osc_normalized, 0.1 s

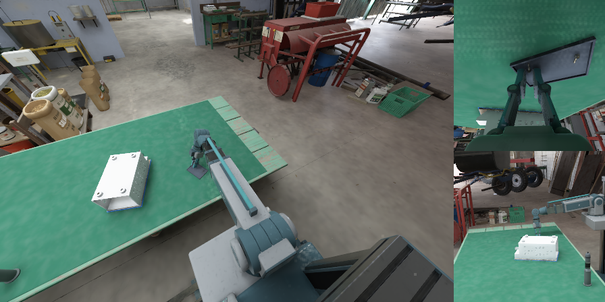R 611 52 21, -3 36 -93, -100 -8 0, 11. Base. Head -28 50. Camera 23 133 806, 57 -31 -76, -47 -88 0

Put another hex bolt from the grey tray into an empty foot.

[0.000, 0.000, 0.000, 0.000, 0.000, 0.000, 0.99, 0.000, 0.000, 0.000, 0.000, 0.000]
